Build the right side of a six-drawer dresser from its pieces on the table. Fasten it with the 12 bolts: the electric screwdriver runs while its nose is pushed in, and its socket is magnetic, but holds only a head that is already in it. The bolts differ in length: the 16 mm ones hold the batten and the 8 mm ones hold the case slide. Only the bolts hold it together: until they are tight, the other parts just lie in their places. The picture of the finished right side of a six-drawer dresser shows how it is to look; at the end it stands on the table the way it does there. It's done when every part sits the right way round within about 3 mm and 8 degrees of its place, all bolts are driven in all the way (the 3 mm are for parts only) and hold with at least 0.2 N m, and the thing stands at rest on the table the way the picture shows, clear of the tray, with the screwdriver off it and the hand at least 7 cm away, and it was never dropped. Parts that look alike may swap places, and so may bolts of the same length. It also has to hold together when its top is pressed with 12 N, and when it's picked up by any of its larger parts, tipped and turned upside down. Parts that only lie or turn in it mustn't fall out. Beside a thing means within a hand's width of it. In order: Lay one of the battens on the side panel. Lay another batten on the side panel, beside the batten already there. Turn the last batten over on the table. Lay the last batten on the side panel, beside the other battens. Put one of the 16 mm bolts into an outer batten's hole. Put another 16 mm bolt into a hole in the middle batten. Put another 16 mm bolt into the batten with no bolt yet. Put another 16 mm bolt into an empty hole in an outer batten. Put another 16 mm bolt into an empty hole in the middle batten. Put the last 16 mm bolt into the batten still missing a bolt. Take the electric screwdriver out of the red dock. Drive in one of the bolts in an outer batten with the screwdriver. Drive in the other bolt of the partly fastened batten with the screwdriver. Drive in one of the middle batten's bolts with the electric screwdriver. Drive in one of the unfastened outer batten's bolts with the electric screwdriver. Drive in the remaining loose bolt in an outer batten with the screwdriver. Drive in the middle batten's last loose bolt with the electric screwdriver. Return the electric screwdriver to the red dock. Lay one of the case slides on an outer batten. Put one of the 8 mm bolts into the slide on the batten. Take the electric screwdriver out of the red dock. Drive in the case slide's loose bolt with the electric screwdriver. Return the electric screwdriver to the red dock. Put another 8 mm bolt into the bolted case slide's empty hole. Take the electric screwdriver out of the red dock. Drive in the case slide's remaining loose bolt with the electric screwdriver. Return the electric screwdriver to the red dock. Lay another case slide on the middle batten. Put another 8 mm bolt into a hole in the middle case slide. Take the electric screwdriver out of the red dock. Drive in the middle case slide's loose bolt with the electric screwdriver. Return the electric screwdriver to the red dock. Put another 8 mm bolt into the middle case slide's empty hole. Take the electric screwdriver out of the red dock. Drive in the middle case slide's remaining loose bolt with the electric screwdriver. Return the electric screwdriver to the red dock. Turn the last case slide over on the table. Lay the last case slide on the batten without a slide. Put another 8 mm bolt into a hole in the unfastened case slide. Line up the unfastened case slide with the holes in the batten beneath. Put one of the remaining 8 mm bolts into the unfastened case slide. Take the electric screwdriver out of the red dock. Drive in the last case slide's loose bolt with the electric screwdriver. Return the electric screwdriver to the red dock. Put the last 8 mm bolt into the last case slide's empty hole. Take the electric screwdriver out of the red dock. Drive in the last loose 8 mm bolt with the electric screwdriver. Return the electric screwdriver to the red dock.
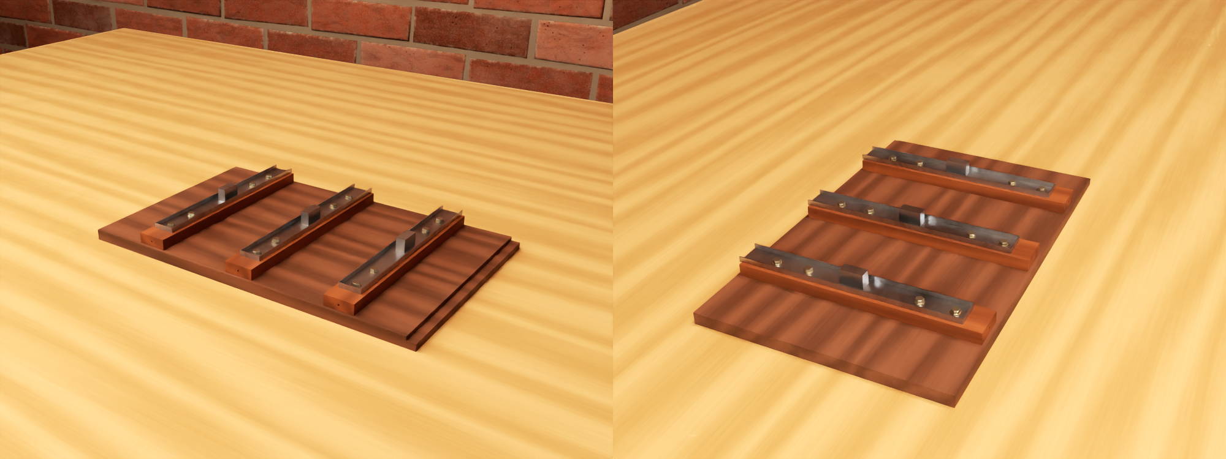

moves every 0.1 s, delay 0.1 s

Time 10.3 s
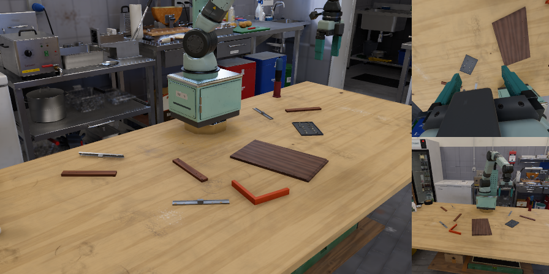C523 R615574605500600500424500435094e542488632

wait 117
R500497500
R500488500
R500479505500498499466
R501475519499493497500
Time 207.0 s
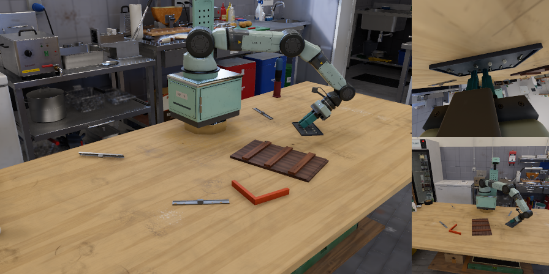C523 R610658649426567498503500400012e590567648

hold
hold
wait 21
R500494500
R499484499500500499500
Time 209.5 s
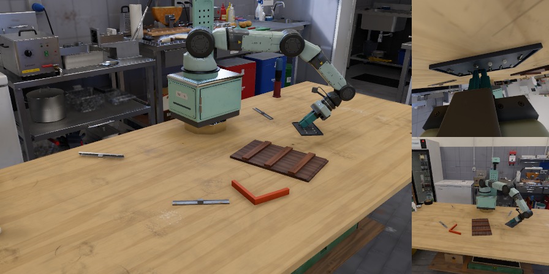C523 R610658649426567498503500400006e590566648

R496479491500502494500
R490479480500506488500
R486483470499509482500
R484489466499510479500
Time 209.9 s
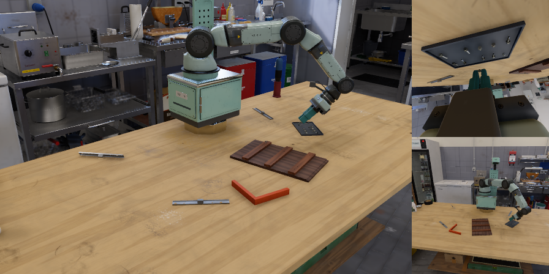C523 R607650643435576502498500400006e587544642

R483493464498511477500
R482496465497511477500
R481498465496511477500
R481500464495512476500
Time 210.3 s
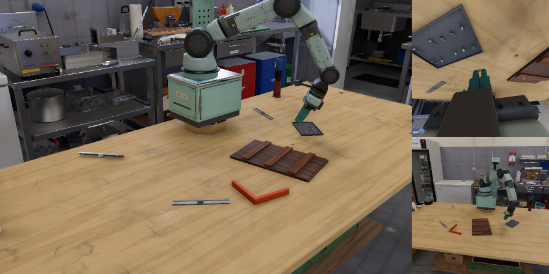C523 R599647627465594507481500402006e575521630

R482500464493512476500
R484500464492511477500
R484500464491511477500
R483499463491512476500
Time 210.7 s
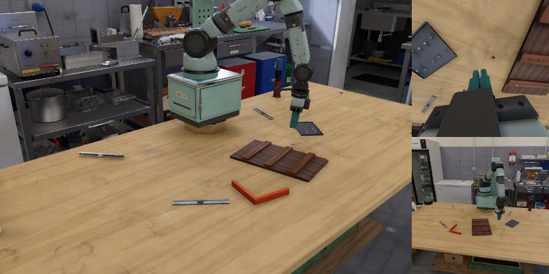C523 R592647612501600500465500406006e565511620

R483499462490512477500
R483500462488511478500
R484502464488511480500
R486504468489510482500e494521467
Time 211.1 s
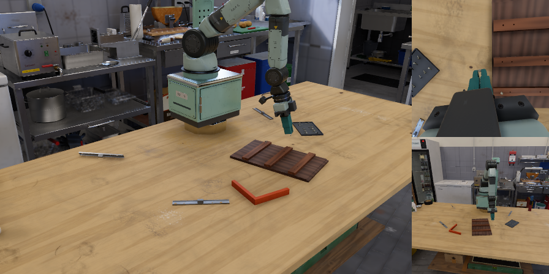C523 R584647596533593482449501414006e558512606

R489508476491507486500
R493511485494505491500
R497513492497503495500
R499512496
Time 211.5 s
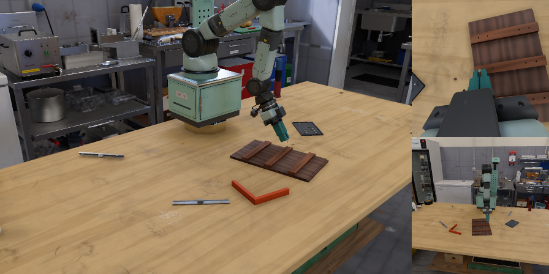C523 R580651587546583468441502419006e559522597

R500509498
R500504499
hold
hold
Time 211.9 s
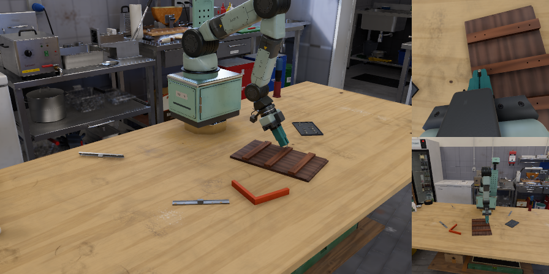C523 R580654586547582468441502420006e559525596

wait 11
R501501500
R501503499499500501500
R501503499
R501502500
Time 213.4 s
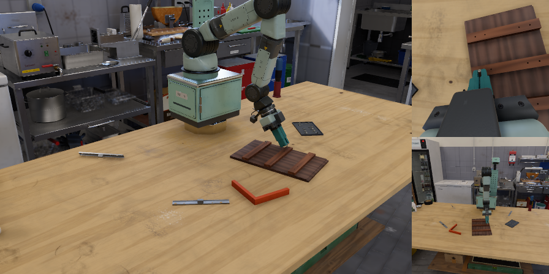C523 R580655586546583467441501419006e560525596

hold
R500501500
hold
hold
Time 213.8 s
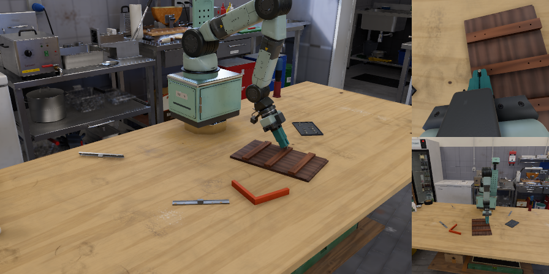C523 R580655586546583467441501420006e561526596

R500501500
hold
hold
R500501500
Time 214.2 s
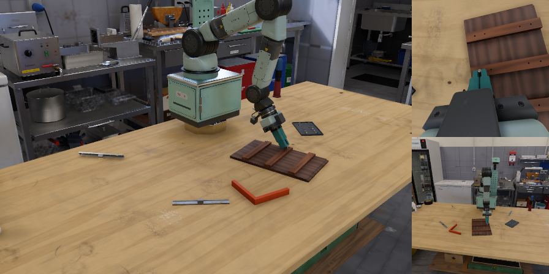C523 R580655586546583467441501420006e561526596

hold
R500501500
hold
R500501500
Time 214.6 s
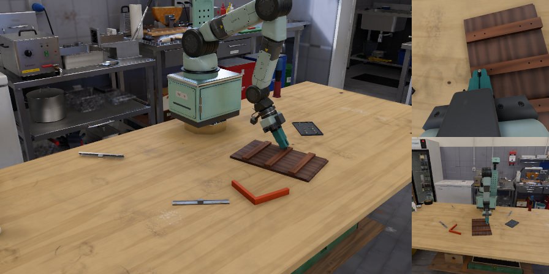C523 R580656586546583467441501420006e561527596

hold
R500501500
R500501500
R500501500
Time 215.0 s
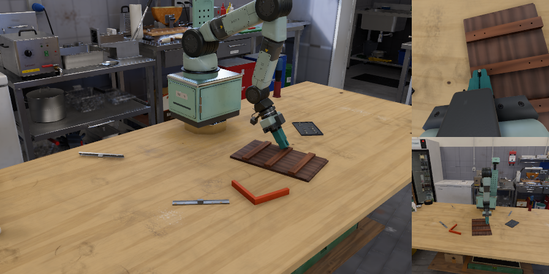C523 R580656586546583467441501420006e561527596

hold
hold
hold
hold
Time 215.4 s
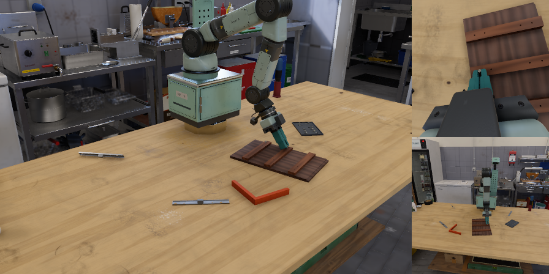C523 R580656586546583467441501420006e561527596

hold
R500500500500500500514
R500500500500500500510
hold
hold
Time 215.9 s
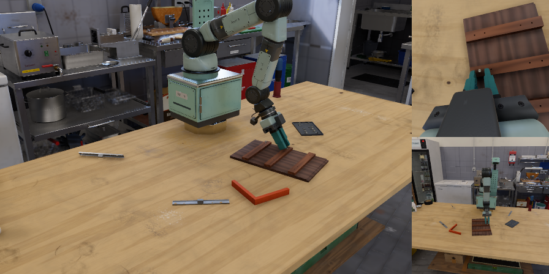C523 R580656586546583467441501420016e561527596

hold
hold
hold
hold
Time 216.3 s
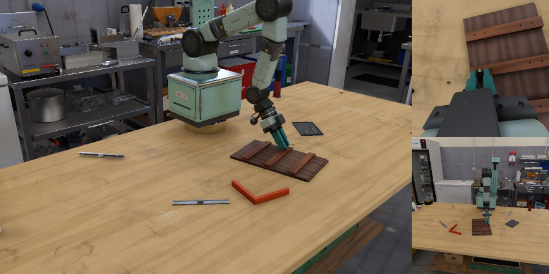C523 R580656586546583467441501420016e561527596

hold
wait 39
R501496500
R502487501500499501500
R506481507502497505510
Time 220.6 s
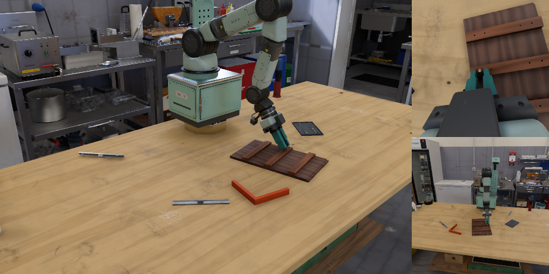C523 R580655586546583467441501419016e560524597

R513482517506493511500
R519487526509490516500
R522491533510488520500
R523495538510487521500
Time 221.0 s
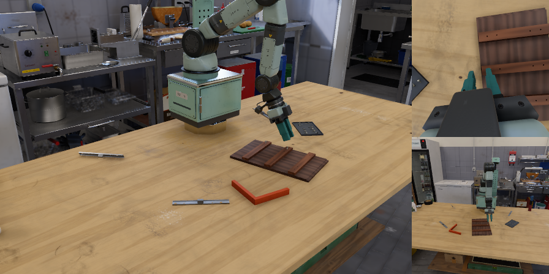C523 R586648594533592480450498413026e561512611

R523498539509487522500
R523500538508487522500
R523500537507487522500
R523500536506488522500
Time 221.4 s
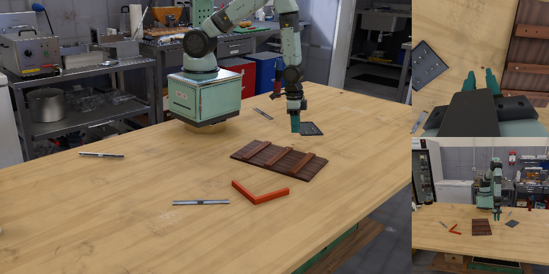C523 R597647610504600495469497405026e570513628

R524499534506488522500
R524499536505488522500
R522500538504488521500
R521501538503488520500
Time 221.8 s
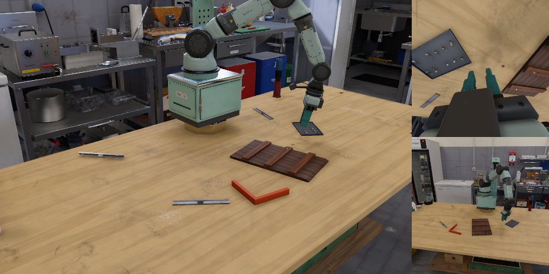C523 R607647626472596500488497401026e580526640

R521502536502489520500
R521504534501490520500
R519507531501491517500
R516511528500492514500
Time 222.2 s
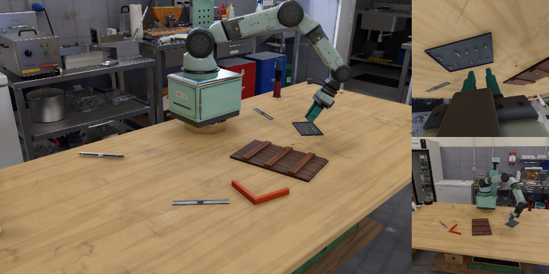C523 R617648641445583496505499400026e588549649

R511514519500495510500
R507516513500497506500
R503514505
R500510502500500501500
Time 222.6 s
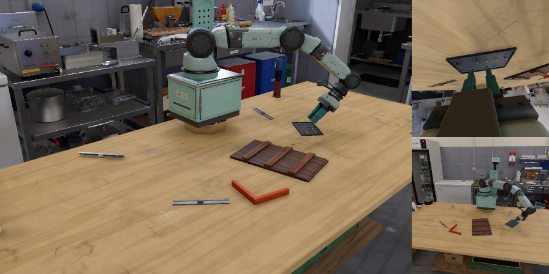C523 R621654649435576491513499401026e590566653

hold
hold
hold
hold
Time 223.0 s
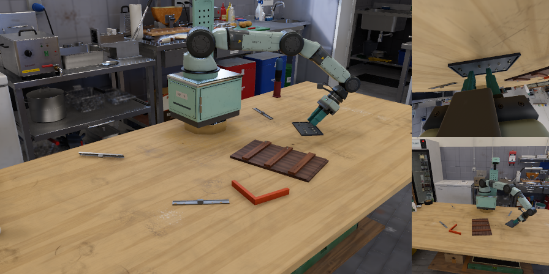C523 R621656649435575491512499401026e590568653

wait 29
R500500500500500500486
hold
hold
hold
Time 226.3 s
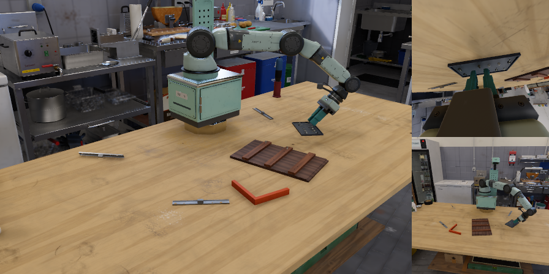C523 R621656649435575492512499401012e590568653

R500501500
R499505499501499500500
R499508499
R499508499500499500500
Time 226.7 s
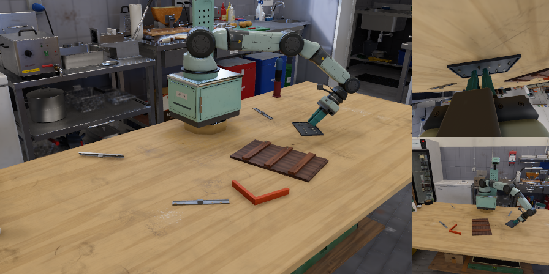C523 R621658649435576492513500401012e590569653

R499505500
hold
R500501500
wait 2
R500501500500500500488
hold
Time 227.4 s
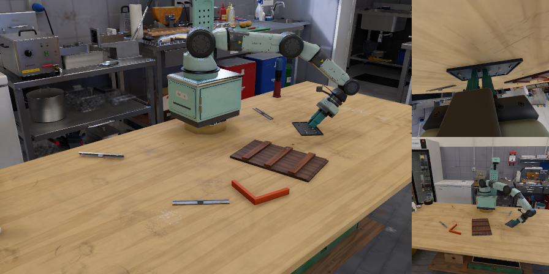C523 R620659649435575491514500401012e590570653

hold
hold
hold
hold
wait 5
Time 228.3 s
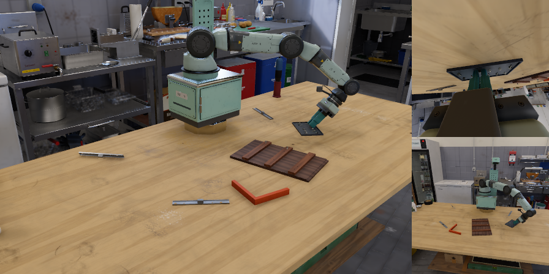C523 R620659649435575491514500401006e590571653

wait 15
R499494499500500499500
R497485496
R495478487500503495500
R493478475500507489500
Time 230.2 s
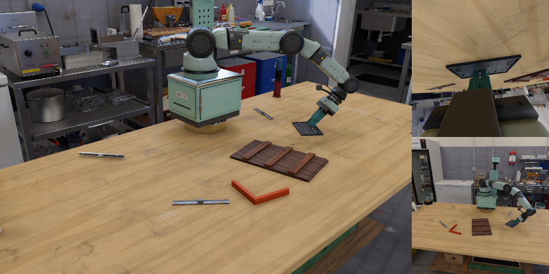C523 R620655648436576491513500401006e590560651

R491481465500510483500
R490486459499511481500
R489491457498512480500
R488494459497512480500
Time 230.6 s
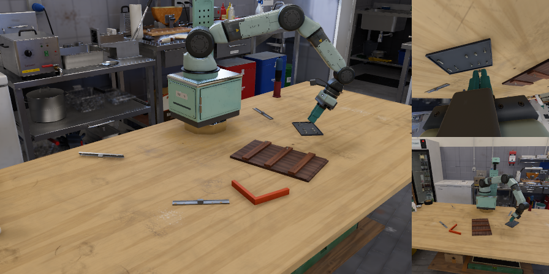C523 R616648632456590499498498400006e583534640

R487497457496513479500
R488500456495513479500
R488500454495512479500
R489500454494512480500
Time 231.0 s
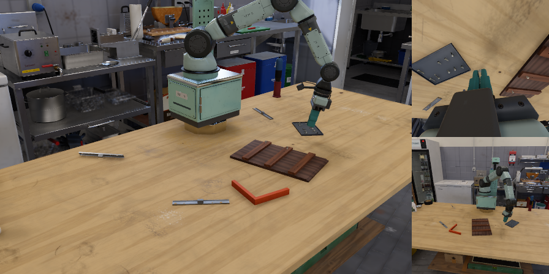C523 R610647613486599498478495403006e574520629

R489500452493513480500
R489500453492512480500
R488500453492512481500
R488500452491513481500
